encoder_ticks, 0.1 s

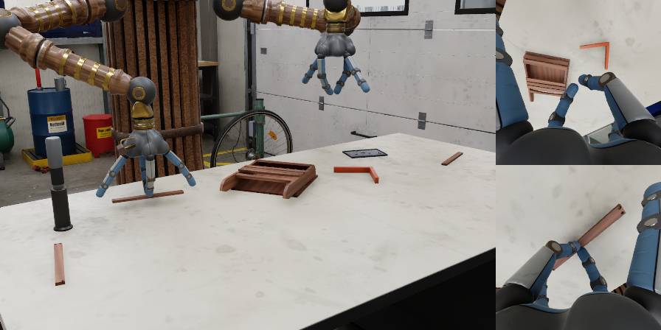R joints 65 83 -119 116 69 -67 -110, 544 -328 804, 1 0 -100, -98 21 -1, 0, tips 0 -9 179, 135 0 167, 0 10 179, -129 0 170. L joints 60 79 -82 113 83 -102 -38, 625 304 1048, 0 0 -100, 1 100 0, 7, tips 0 14 179, 146 0 157, 0 -13 179, -144 0 159. Torso joints 358. Base. Camera 1891 -872 1266, -80 53 -27, 55 83 -2
2784,2989,692,3367,2831,1282,794,0,0,-9,179,135,0,167,0,10,179,-129,0,170,2725,2946,1117,3335,2988,893,1612,7,0,14,179,146,0,157,0,-13,179,-144,0,159,358,0,0,2048

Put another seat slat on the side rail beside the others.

2784,2994,697,3370,2840,1279,791,0,0,-4,177,132,0,169,0,3,175,-127,0,171,2725,2946,1117,3335,2988,893,1612,8,0,14,179,146,0,157,0,-13,179,-147,0,158,358,0,0,2048
